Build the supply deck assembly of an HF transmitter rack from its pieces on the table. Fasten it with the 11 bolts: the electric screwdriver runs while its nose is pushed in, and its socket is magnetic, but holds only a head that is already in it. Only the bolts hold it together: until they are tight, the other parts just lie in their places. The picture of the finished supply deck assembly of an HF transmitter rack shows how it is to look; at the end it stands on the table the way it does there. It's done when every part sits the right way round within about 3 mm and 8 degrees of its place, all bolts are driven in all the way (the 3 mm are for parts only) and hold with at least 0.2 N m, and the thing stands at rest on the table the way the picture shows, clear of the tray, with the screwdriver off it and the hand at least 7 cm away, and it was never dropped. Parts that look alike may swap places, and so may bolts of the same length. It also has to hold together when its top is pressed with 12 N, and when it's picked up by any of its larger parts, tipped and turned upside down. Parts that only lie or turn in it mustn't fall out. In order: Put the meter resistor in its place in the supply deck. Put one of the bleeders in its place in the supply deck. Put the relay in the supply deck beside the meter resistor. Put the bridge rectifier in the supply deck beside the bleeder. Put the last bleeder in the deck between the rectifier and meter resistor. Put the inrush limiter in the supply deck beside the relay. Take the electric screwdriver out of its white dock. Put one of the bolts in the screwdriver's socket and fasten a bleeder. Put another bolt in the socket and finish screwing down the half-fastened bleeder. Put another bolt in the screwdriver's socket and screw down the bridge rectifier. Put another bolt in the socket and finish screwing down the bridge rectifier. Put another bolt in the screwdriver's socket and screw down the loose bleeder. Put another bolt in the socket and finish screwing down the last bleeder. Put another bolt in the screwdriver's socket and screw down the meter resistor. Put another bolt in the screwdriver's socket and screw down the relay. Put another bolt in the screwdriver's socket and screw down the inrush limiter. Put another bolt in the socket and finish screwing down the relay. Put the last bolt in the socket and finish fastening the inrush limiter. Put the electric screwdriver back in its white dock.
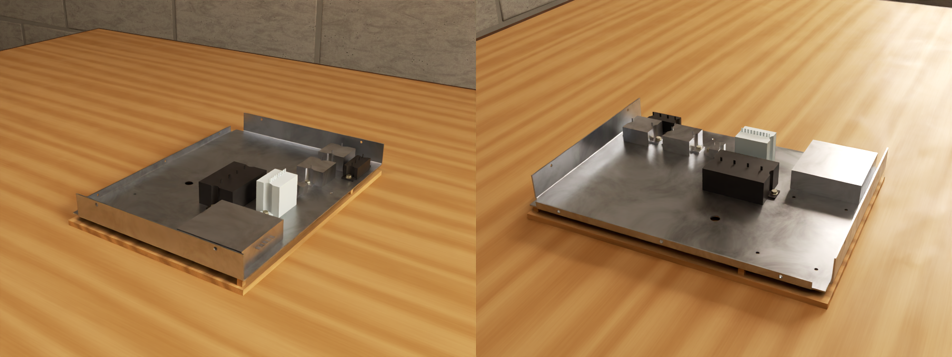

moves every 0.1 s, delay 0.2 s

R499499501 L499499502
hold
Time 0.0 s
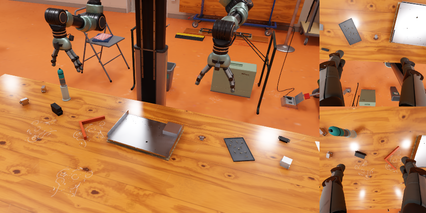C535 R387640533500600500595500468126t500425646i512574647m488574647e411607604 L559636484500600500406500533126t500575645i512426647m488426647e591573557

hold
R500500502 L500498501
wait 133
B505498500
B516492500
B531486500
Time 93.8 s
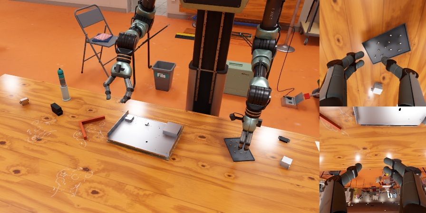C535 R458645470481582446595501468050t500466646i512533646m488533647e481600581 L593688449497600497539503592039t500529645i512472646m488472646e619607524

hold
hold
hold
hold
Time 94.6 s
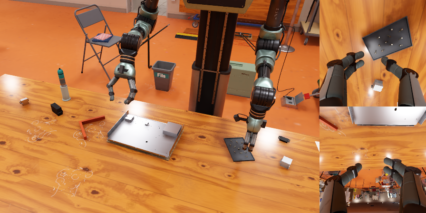C535 R460646469482582446595500468050t500466646i512533646m488533647e483600580 L595687448498600497539503592039t500529645i512472646m488472646e621607523

hold
hold
hold
hold
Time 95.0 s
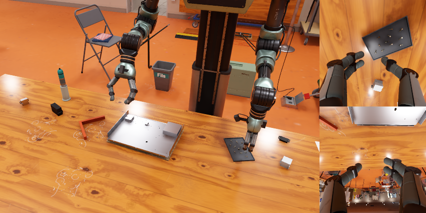C535 R460646470482582446595500468050t500466646i512533646m488533647e483600579 L595687448498600497539503592039t500529645i512472646m488472646e621607523

hold
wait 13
Lt500503500i500497500m500497500
L508499499502504501500t500505500i500495500m500495500
L517500497504508503500
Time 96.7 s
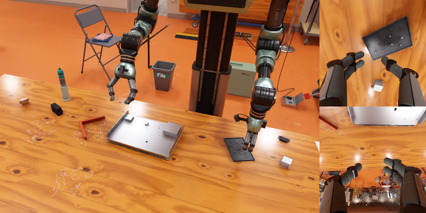C535 R460646470482582446595500468050t500466646i512533646m488533647e483600579 L595687448498600497539503592039t500529645i512472646m488472646e621607523

L529501494506513505500
L537502492508516507500
L543501491509517509500
L546501490508517511500
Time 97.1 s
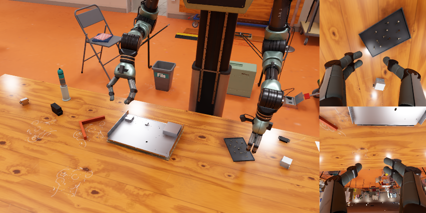C535 R460646470482582446595500468050t500466646i512533646m488533647e483600580 L603688447493600505551500586048t500533645i512468646m488468646e634606515

L547501490506514511500
L547501490504512512500
L544502492502510511500
L540502492500507510500
